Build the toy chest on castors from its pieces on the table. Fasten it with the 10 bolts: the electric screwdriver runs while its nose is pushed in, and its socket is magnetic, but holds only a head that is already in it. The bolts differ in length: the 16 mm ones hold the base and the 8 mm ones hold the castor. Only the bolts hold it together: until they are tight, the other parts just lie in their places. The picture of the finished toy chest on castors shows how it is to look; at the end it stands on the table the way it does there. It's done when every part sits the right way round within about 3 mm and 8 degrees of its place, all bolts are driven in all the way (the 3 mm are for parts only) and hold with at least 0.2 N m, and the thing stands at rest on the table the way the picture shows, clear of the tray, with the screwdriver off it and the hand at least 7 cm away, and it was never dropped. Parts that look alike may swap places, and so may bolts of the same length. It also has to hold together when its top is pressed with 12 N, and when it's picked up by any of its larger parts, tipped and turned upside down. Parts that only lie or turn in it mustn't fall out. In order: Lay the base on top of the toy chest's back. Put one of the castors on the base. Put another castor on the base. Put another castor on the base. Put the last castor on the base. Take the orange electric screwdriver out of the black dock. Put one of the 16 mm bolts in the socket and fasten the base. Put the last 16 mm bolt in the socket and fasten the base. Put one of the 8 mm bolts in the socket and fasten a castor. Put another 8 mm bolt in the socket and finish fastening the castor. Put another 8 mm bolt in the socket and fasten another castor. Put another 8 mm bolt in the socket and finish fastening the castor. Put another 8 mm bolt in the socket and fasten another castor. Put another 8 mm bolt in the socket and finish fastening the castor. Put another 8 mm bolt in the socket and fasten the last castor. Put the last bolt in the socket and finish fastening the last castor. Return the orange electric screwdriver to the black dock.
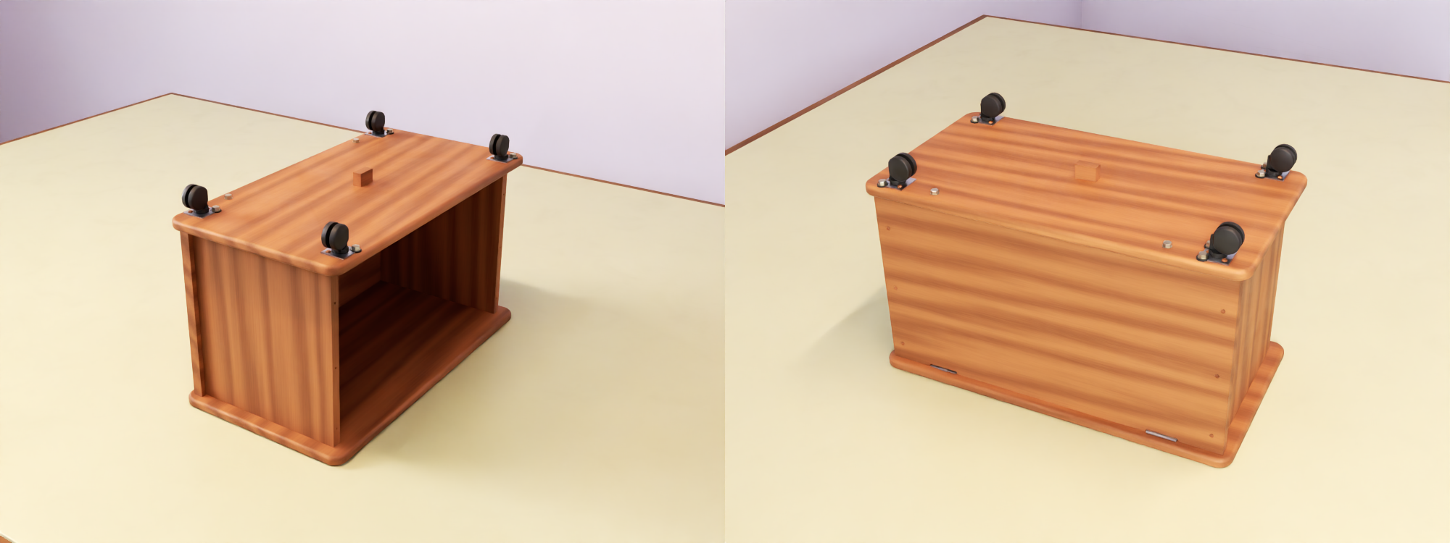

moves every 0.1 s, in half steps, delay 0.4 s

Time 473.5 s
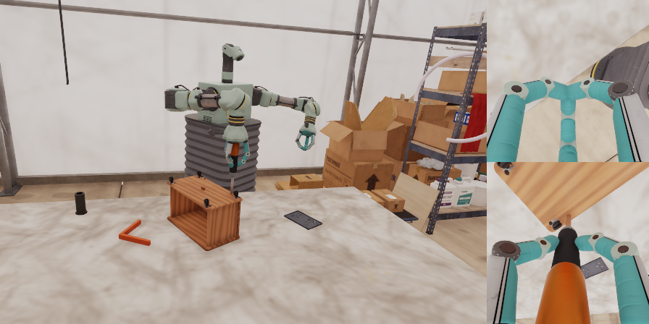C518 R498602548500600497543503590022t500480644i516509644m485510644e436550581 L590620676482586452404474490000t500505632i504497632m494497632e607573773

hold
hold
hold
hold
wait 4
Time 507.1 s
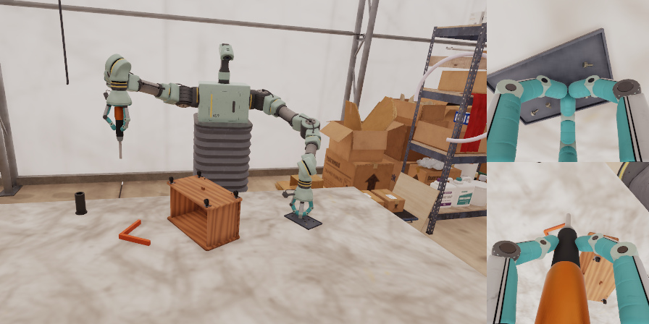C518 R381580575498600498592503540022t500479645i516509644m484509644e358538641 L577675588499600501429499570004t500510633i508495632m492495633e589584650

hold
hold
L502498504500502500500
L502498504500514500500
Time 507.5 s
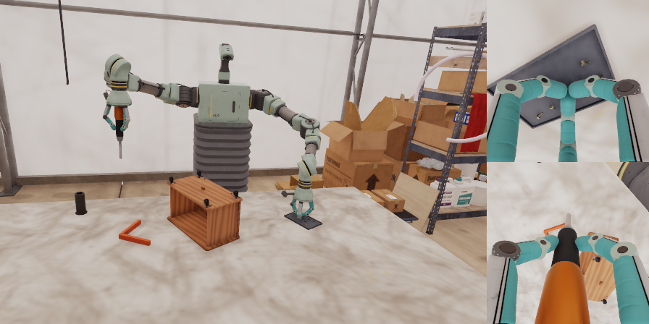C518 R381580575498600498592503540022t500479645i516509644m484509644e358538641 L577675588499600502435498576004t500510633i508495632m492495633e588584650

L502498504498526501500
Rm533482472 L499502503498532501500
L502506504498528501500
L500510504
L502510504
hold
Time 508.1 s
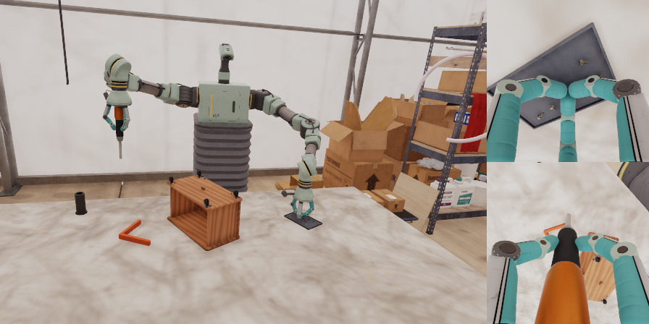C518 R381580575498600498592503540022t500479645i516509644m484509644e358538641 L577675588500600502439498579004t500510633i508495632m492495633e588584650

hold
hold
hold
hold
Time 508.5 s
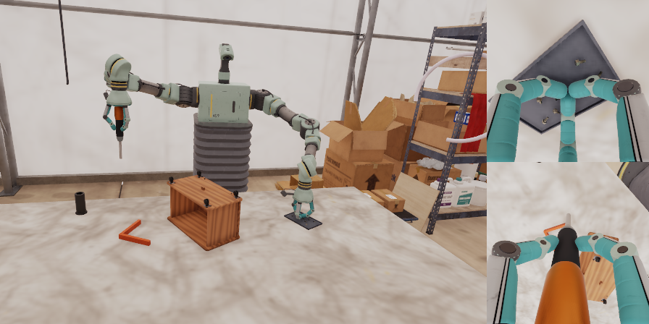C518 R381580575498600498592503540022t500479645i516509644m484509644e358538641 L577676588500600501449499586004t500510633i508495632m492495633e588585650

Rm533481472
Le487486484
hold
L501498502
hold
L500500504
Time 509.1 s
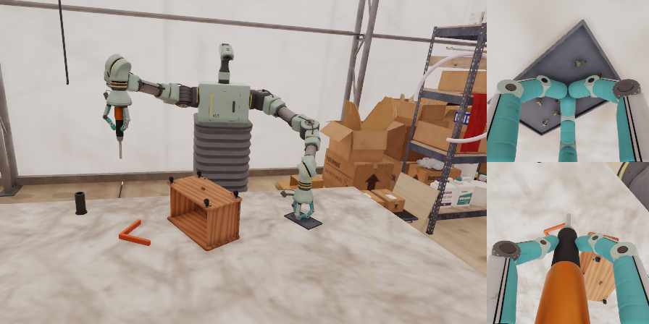C518 R381580575498600498592503540022t500479645i516509644m484509644e358538641 L577677588499600501449499586004t500510633i508495632m492495633e588585650

L500500504
L500502504
L502504504
hold
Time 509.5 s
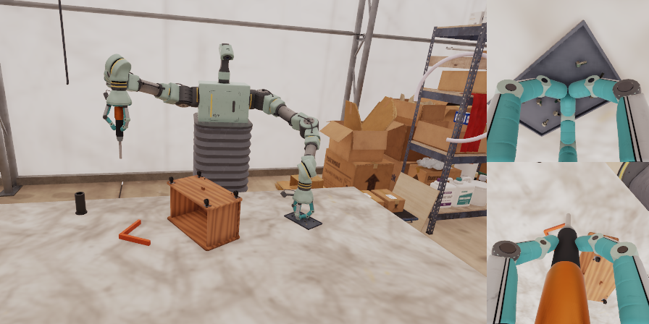C518 R381580575498600498592503540022t500479645i516509644m484509644e358538641 L577677588500600501449499586003t500510633i508495632m492495633e587583649

Lt500495500i496503500m504502500
L502502504
Lm504502500
L502502504t500498498i498502498m503501498
L502502504t500496497i495504496m506503496
L502500504t500493495i492505493m509505493
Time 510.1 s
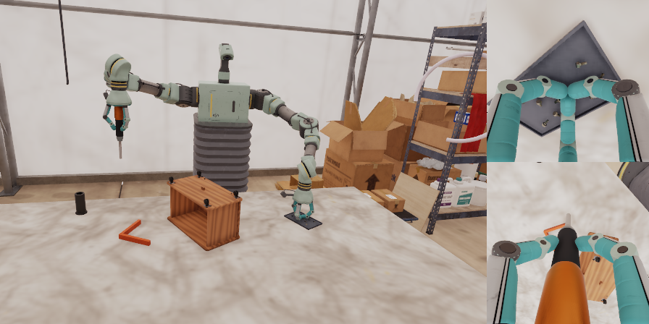C518 R381580575498600498592503540022t500479645i516509644m484509644e358538641 L577677588500600501449499586000t500508633i507496632m493496632e587583649

hold
hold
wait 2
L500500504
hold
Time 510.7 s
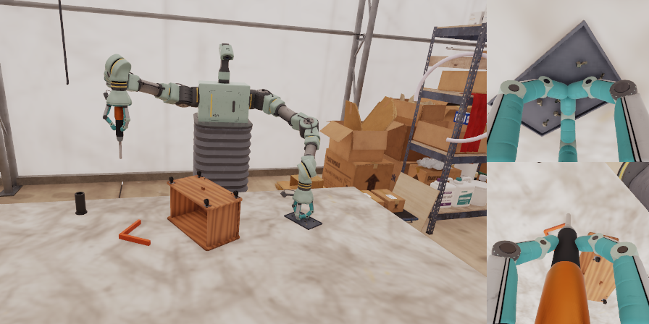C518 R381580575498600498592503540022t500479645i516509644m484509644e358538641 L577677588500600501449499586000t500507632i506496632m494496632e587583649

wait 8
L502498504
L500494504
L502488506
L502478506
L502468504t500495497i493504495m507504495
L502466504t500498498i497502497m503502497
L499470503t500502500i501500500m499500500
Lt500504500i503499500m497499500
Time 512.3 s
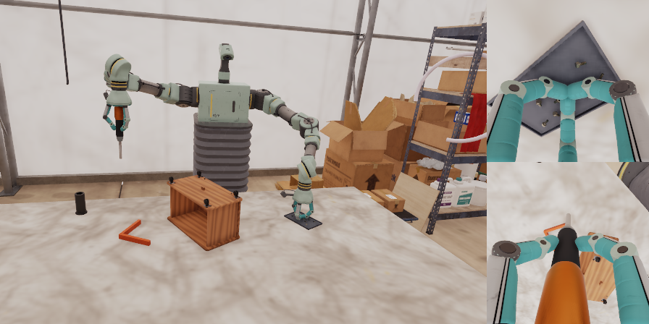C518 R381580575498600498592503540022t500479645i516509644m484509644e358538641 L577677588499600501449499586000t500506632i506496632m494496632e587583649

hold
hold
Ri468481473
hold
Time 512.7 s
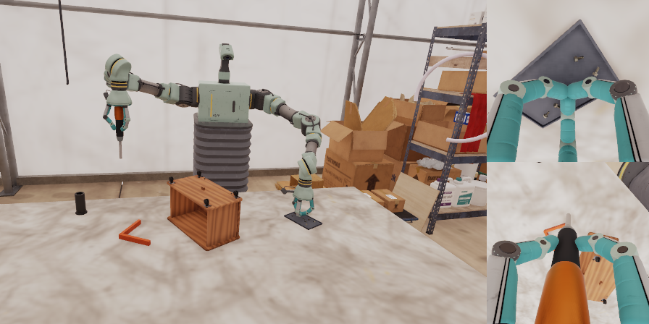C518 R381580575498600498592503540022t500479645i516509644m484509644e358538641 L577673588499600501449499586000t500507633i506496632m493496632e589580649

L502496504
hold
hold
hold
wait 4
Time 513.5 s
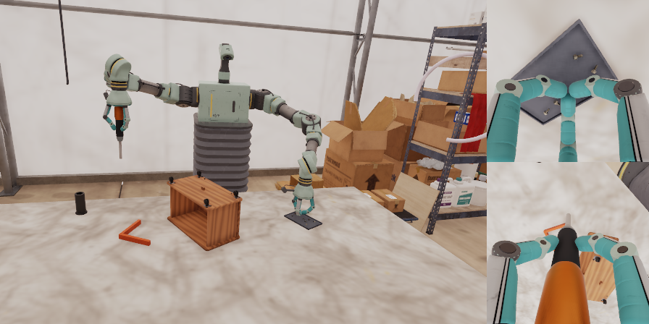C518 R381580575498600498592503540022t500479645i516509644m484509644e358538641 L577672588499600501449499586005t500511633i509495632m491495632e589579650

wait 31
L499496503500494500500
L497494503500486500500
L495492504503468501500
L492490508503452501500
L489488511504432500500
L486484512504418498500
L484482513506406498500
L481482512506402498500
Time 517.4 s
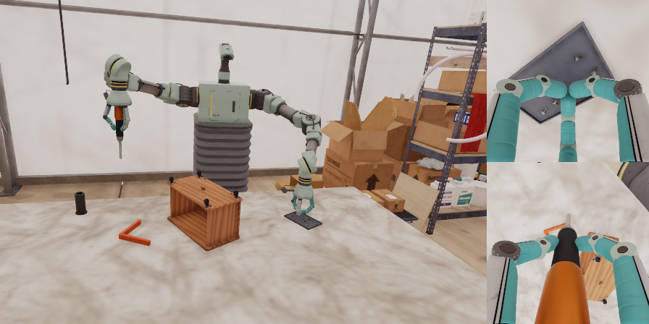C518 R381580575498600498592503540022t500479645i516509644m484509644e358538641 L577671588499600502442498582005t500511633i509495632m491495632e589579649

L481484512507400497500
L481484512507400497500
L482484514507400495500
L482482514507400495500
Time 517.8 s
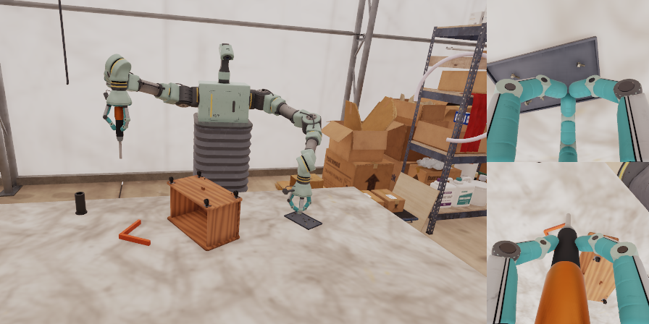C518 R381580575498600498592503540022t500479645i516509644m484509644e358538641 L574669590499600503414497551005t500511633i509495632m491495632e590578650

L483484516506402493500
L484486513506404493500
L486496512506412493500
L489506511505424496500
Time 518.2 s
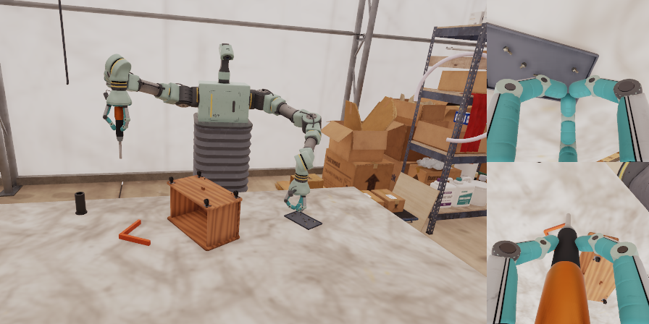C518 R381580575498600498592503540022t500479645i516509644m484509644e358538641 L571667591498600506400498502005t500511633i509495632m491495632e589578649

L491522510505444496500
L495532509503462497500
L498534505
L500530504
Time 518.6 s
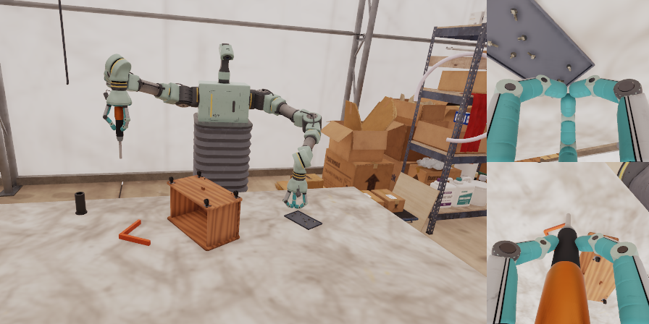C518 R381580575498600498592503540022t500479645i516509644m484509644e358538641 L569666593498600508411502454005t500511633i509495632m491495632e590577650

L502520504
hold
hold
hold
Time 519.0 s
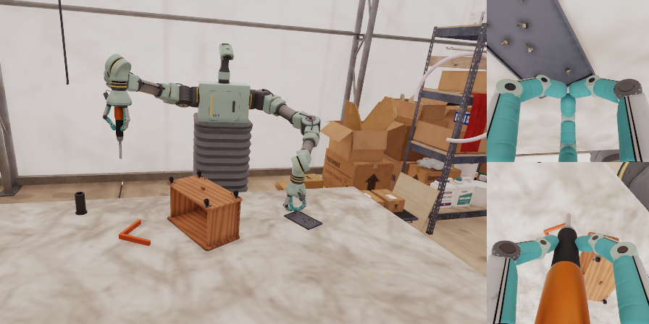C518 R381580575498600498592503540022t500479645i516509644m484509644e358538641 L568670593497599510423504437005t500511633i509495632m491495632e588581649

hold
hold
hold
hold
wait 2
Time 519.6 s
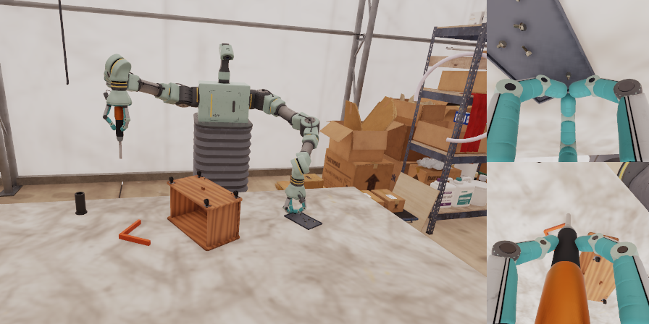C518 R381580575498600498592503540022t500479645i516509644m484509644e358538641 L568673593498600510423504437005t500511633i509495632m491495632e588582649

L499502503498502501500
L500508500498504501500
L500516500496504502500
L500520500496504502500
L501518502
L501514502
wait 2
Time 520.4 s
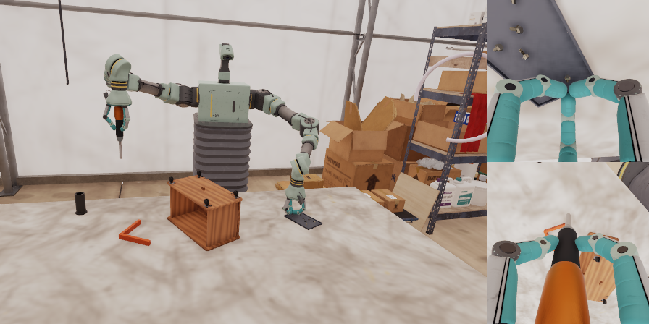C518 R381580575498600498592503540022t500479645i516509644m484509644e358538641 L568674593497600509422503438005t500511633i509495632m491495632e587583649

hold
hold
hold
hold
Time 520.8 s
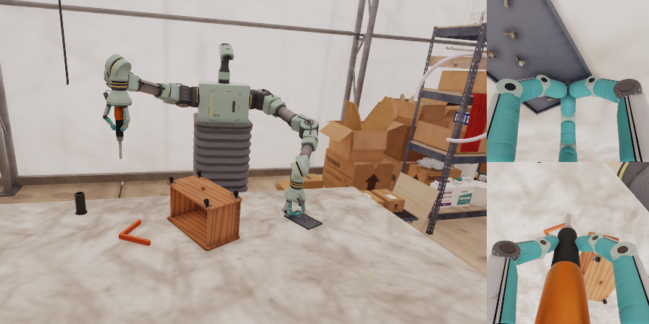C518 R381580575498600498592503540022t500479645i516509644m484509644e358538641 L568677593497600508421502438005t500511633i509495632m491495632e587585649

Lm500499501
hold
hold
L502500504
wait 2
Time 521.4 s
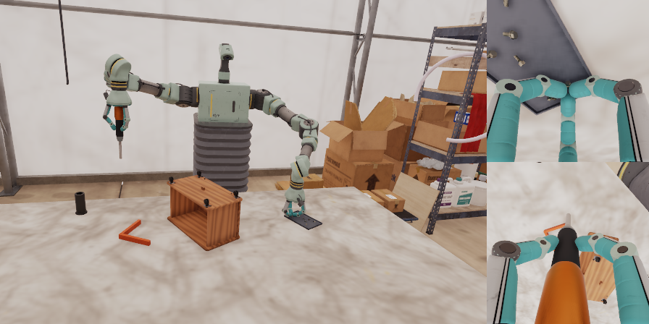C518 R381580575498600498592503540022t500479645i516509644m484509644e358538641 L568677593497600508421502438004t500511633i509495632m491495632e587585649

Lm499499501
Lt500499500m500500501
Lm499500501
Lt500495500i496502500m504502500
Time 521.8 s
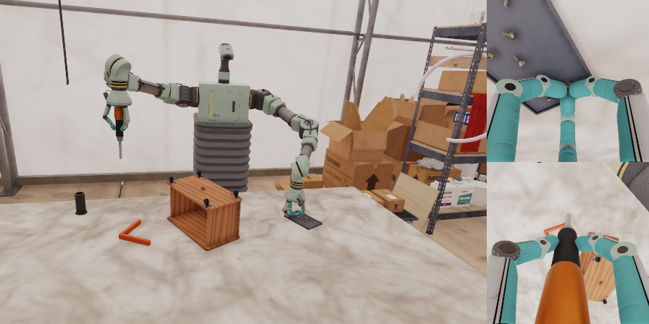C518 R381580575498600498592503540022t500479645i516509644m484509644e358538641 L568677593497600508421502438004t500510633i509495632m492495632e587585649

hold
Lt500495500m504502500
Lt500499499i499501499m501501499
Lt500497497i496503496m503503496
Li495503496m504503496
